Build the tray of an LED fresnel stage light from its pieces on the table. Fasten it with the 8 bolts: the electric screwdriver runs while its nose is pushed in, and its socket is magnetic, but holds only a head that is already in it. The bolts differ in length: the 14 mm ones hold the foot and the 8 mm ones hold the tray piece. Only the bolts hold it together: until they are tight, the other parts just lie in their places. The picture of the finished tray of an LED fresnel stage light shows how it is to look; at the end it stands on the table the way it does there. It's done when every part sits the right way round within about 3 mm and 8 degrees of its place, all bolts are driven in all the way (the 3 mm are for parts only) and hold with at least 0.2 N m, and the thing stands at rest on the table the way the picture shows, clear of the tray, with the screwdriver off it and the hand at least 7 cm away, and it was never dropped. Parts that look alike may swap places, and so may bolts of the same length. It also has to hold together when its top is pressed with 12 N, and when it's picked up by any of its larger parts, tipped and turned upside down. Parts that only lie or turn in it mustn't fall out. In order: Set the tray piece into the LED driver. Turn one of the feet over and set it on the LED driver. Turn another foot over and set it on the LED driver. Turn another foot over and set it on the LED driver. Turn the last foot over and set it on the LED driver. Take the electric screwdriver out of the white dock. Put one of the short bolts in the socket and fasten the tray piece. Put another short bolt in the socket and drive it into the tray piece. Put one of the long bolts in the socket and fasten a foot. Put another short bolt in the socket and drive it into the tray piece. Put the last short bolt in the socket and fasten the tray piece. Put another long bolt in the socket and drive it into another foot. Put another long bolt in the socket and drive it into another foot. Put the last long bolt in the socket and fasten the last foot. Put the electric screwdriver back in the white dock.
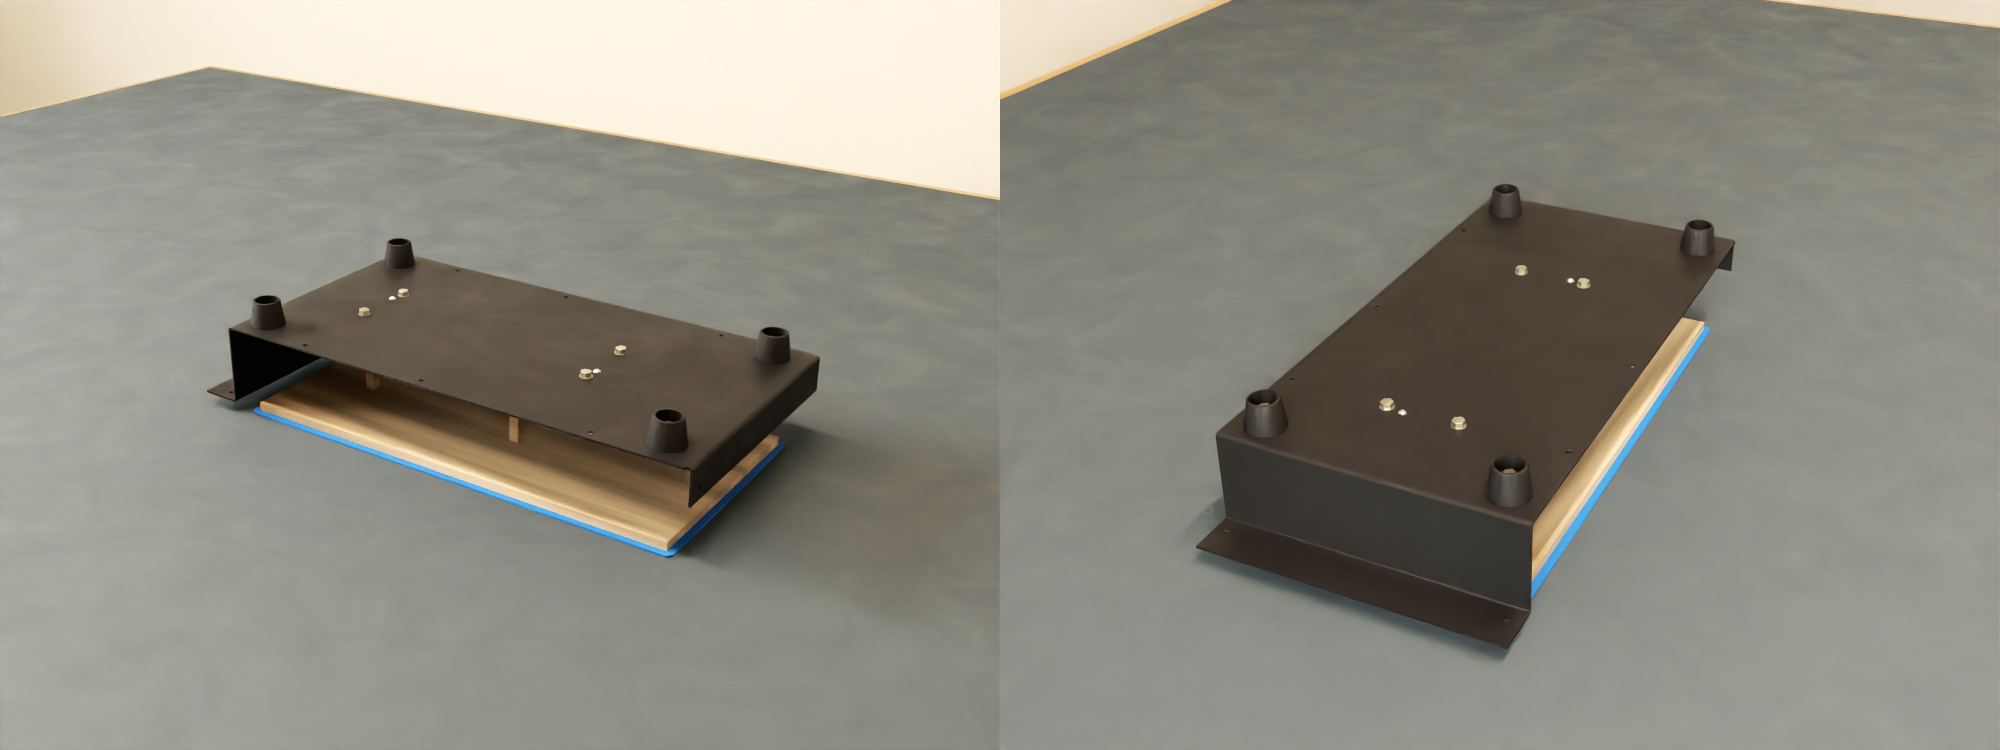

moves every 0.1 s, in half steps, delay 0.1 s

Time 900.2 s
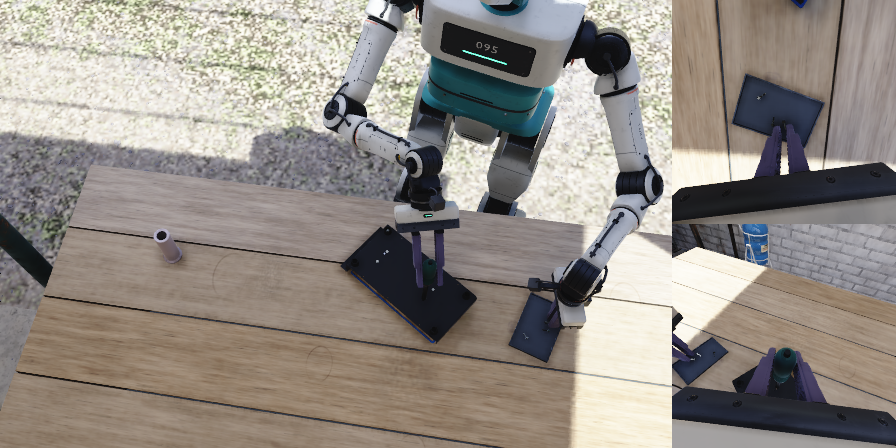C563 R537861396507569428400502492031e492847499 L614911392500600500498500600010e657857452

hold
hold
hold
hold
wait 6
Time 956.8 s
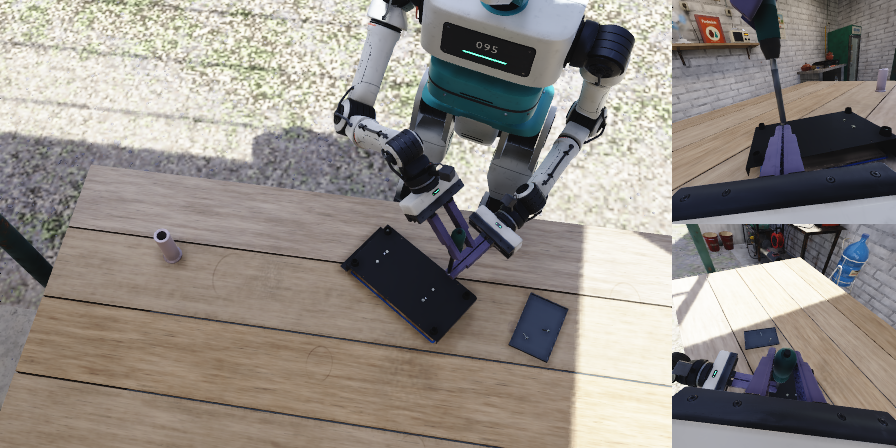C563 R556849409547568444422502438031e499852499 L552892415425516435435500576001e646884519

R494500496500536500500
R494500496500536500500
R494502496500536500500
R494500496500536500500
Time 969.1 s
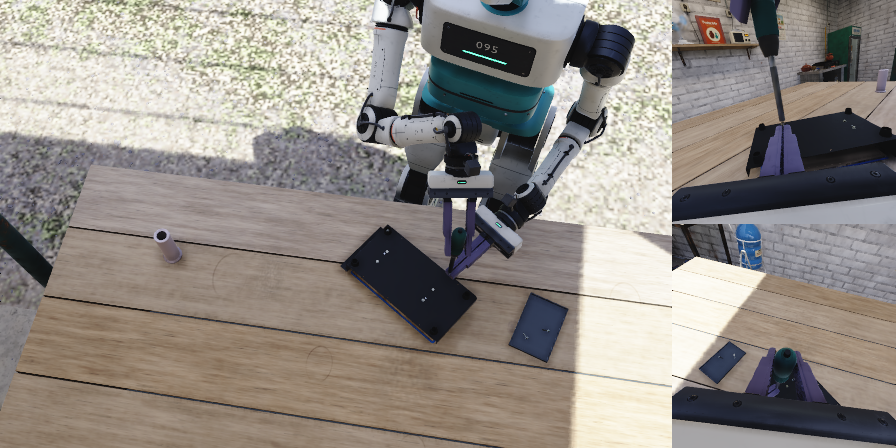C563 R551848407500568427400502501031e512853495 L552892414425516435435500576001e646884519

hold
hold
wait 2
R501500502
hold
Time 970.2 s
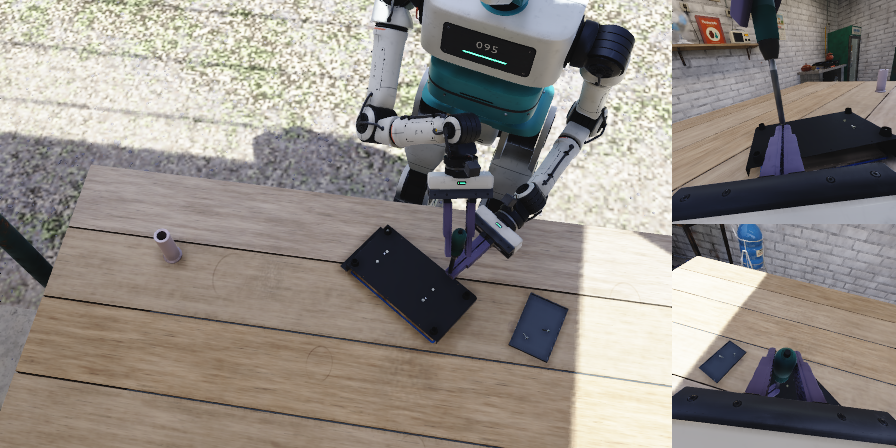C563 R552849407504568427400502496031e509853496 L552892415425516435435500576001e646884519

R508502503500464500500
R508500503500464500500
R508500503500462500500
R508500503500464500500
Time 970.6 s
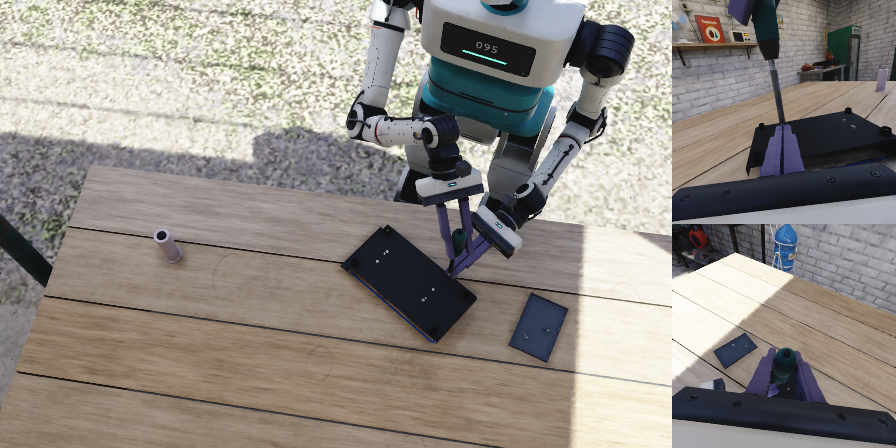C563 R554849408524568431405502469031e503854499 L552892415425516435435500576001e646884519

R507500505500464500500
R507502505500464500500
R507500505500464500500
R507500505501464502500
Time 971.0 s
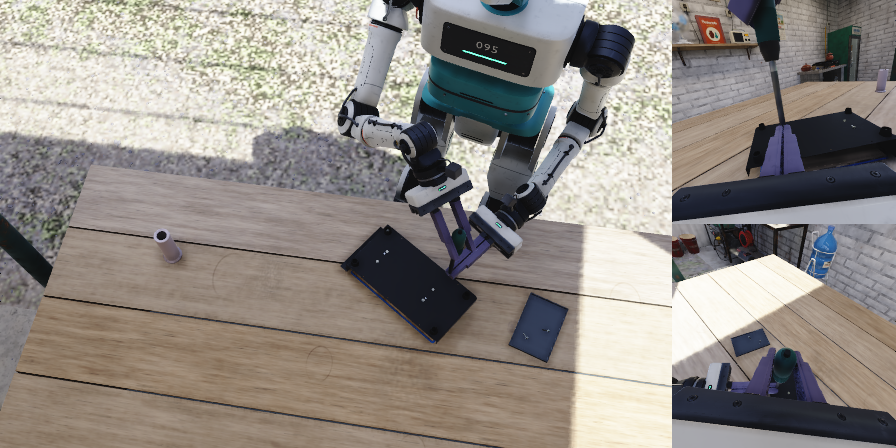C563 R555850409540568439415502447031e500853499 L552892415425516435435500576001e646884519

R507500505501464502500
R505502506500464500500
R505502506500464500500
R504500507500464500500
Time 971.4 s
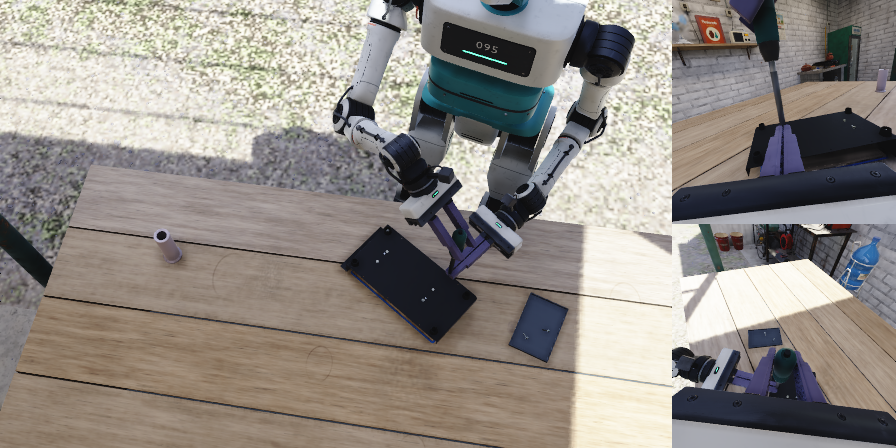C563 R557850410557568454436502423031e497849497 L552892415425516435435500576001e646884519

R504500507500464500500
R504502507500464500500
R504500507501464502500
R504500507501474502500
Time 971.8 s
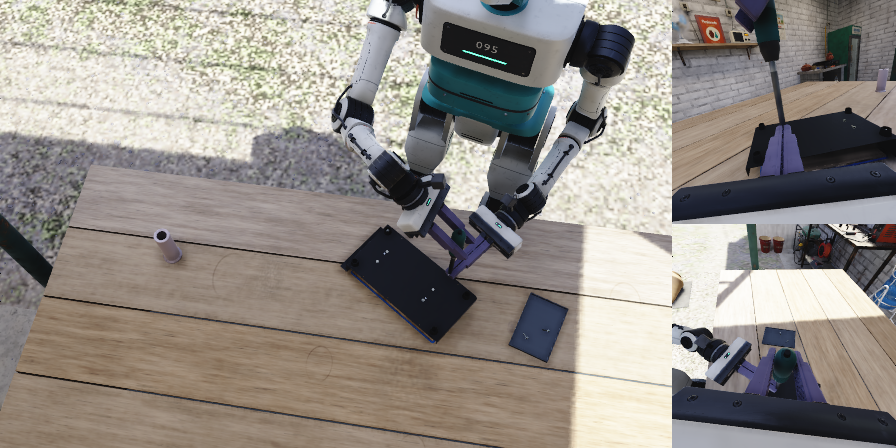C563 R558850412567568470457502410031e497844494 L552892415425516435435500576001e646884519

R502500504
R501500502500498500500
hold
hold
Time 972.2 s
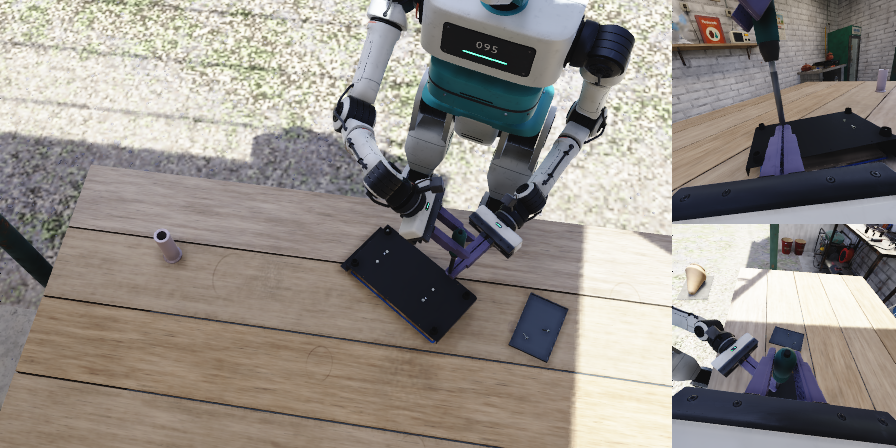C563 R559850413570568478468502405031e498841492 L552892415425516435435500576001e646884519

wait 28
L500500500500500500514
L500500500500500500510
hold
R500500500
hold
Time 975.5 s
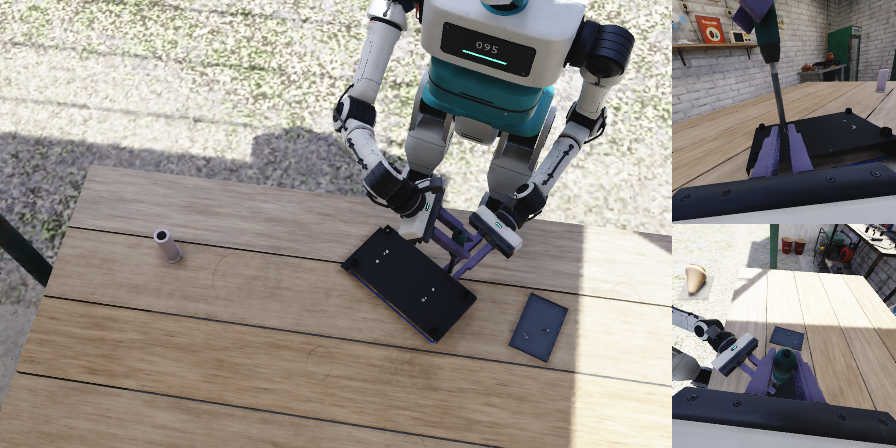C563 R559850413570568478468502405031e498841492 L552892414425516435434500576011e646884519

hold
R501494497500504500500 L511498508
R505486493500510500500 L530494520
R512482487501516502500 L546494524493502490500
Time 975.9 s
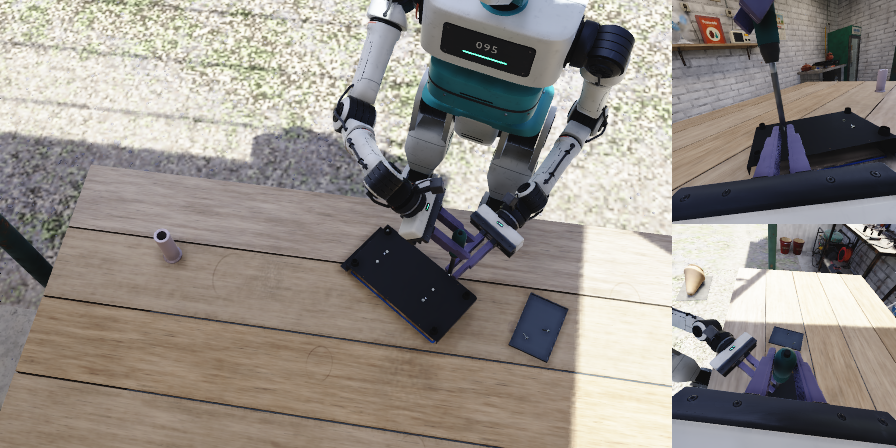C563 R559849412569568477466502406031e498841492 L554891416425516435435500576011e647884519

R514486484501522502500 L548500516480506470500
R515496477499528503500 L544506503470512450500
R517502471501536502500 L536510491463518436500e541494466
R519504470500540500500 L532510484460524430500
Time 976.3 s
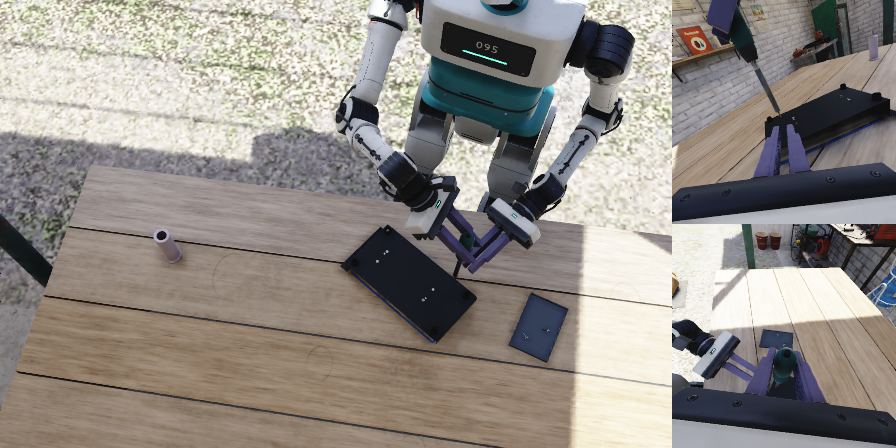C563 R562848408562570464449502414031e500842492 L564892418427526437444529577011e655881522

R517506471500540500500 L530512480460528429500
R512508476499538498500 L529512478460532430500
R509512482497534499500 L530512476461536432500
R506516486497528499500 L530510476464540433503
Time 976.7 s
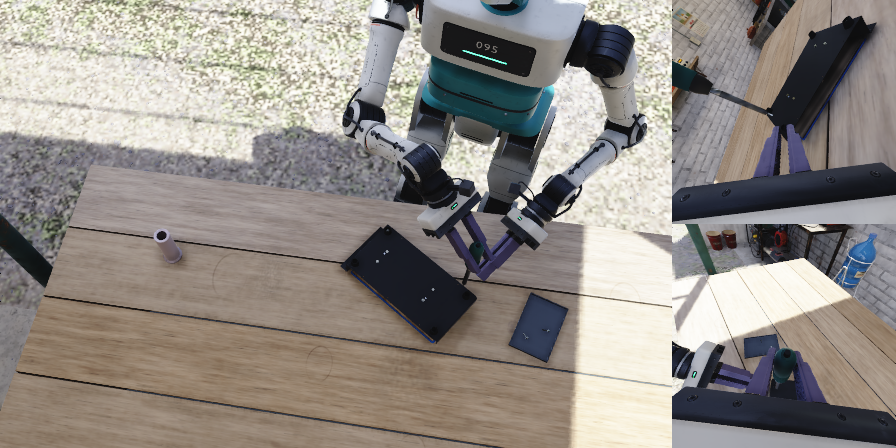C563 R565850401548569446424502435031e504846493 L571893413433548442496575566011e670877501

R505518488498520496500 L529510477467544434500e555446387
R505522493499512498500 L529512477468546436500
R505526497500506500500 L530512476471550438500
R504520498 L531510478472554440495
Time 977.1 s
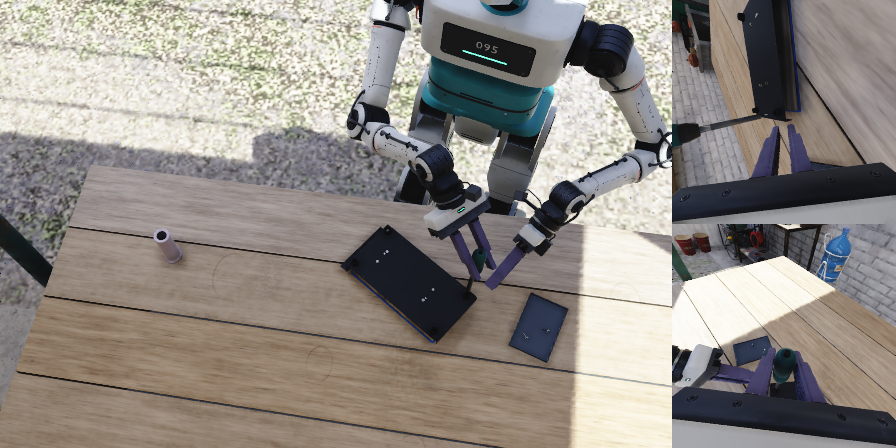C563 R566854399542568440417502444031e506849494 L576895408441563449547578542014e678868484

R502510499 L533508477475556441500
R500502500 L533510477477560442500
L531508478479564445505
L530508480481566449500
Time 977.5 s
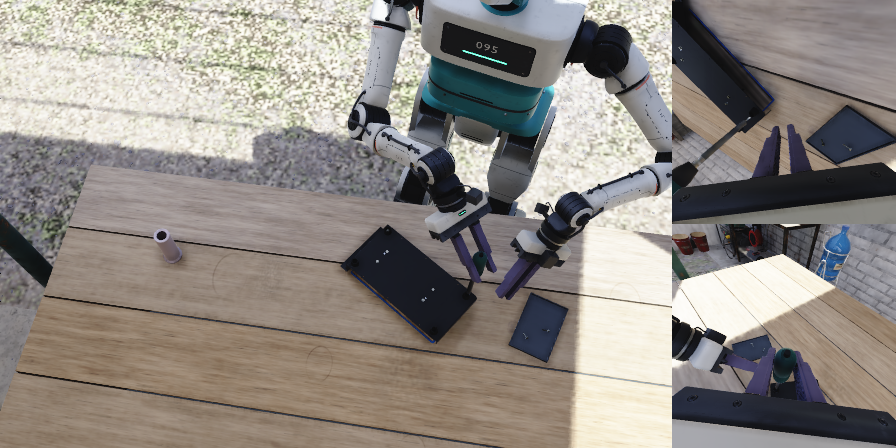C563 R567856399542568440417502444031e507850495 L584897402454580461588547493009e682851463

L530508480484568450500
L532508479486570451500
L532508479488572454500
L532508479492576457500
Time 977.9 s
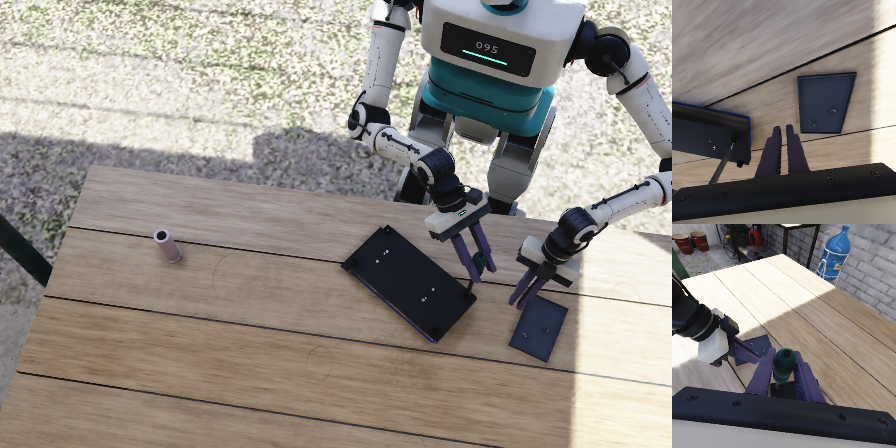C563 R567857399542568440417502444031e506850495 L589899398466590471585515449009e679845456

L534508478495578460500
L534508478499578462500
L532508479500578464500
L530508480503580467500
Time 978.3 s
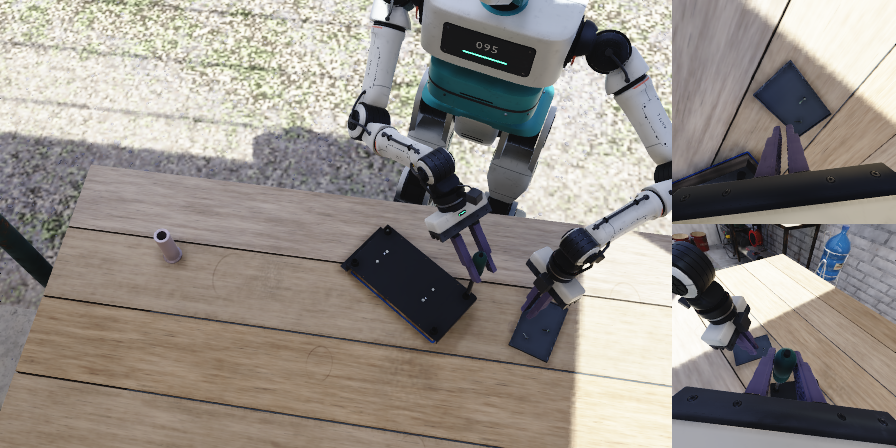C563 R567856399542568440417502444031e506850495 L597901394483598486536493407009e671840447

L531510482507582470500
L528514484510576475500
L524520486508564480500
L519528488507546487500
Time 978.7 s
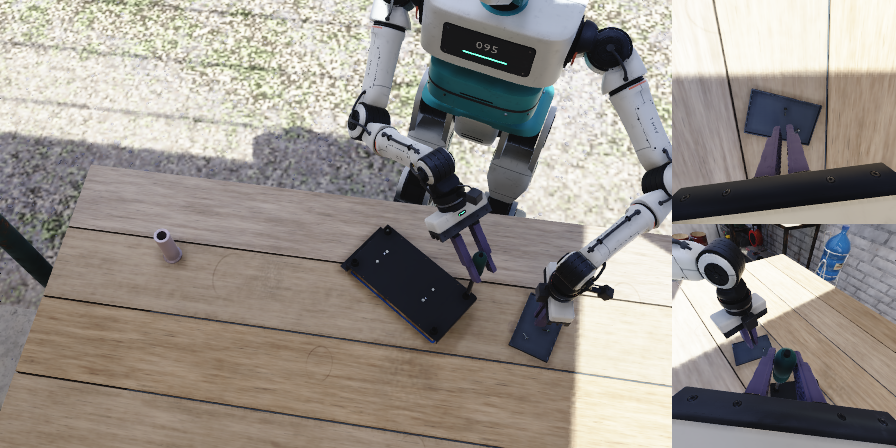C563 R567856399542568440417502444031e506850495 L603904391496600497486497401009e664838442

L513538491504522494500
L507534496
L503518501
L500504500
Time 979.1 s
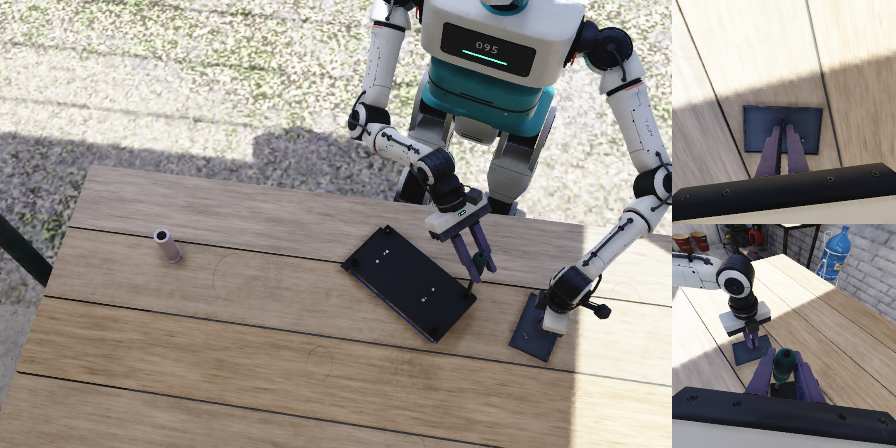C563 R567856399542568440417502444031e506850495 L606911390500600501471501404009e660839441

hold
hold
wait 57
R499502503
R497506504
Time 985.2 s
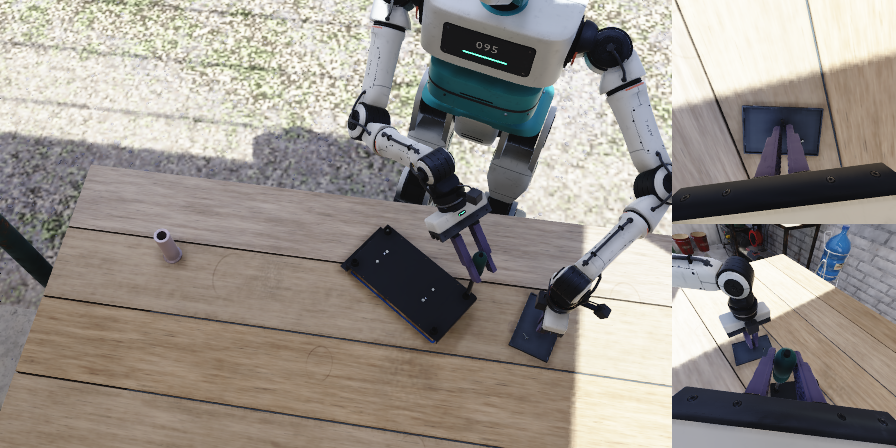C563 R567857399542568440417502444031e506851495 L606911390500600500471500404009e660839441

R497508504
R499508503
R501508502
R501508502
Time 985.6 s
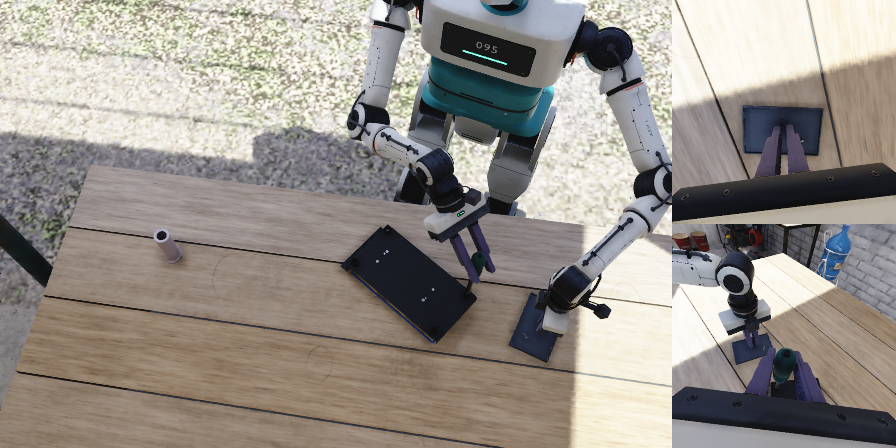C563 R566859400542568440417502444031e506852496 L606911390500600500471500404009e660839441

hold
R498502501
R498502501
R500502500
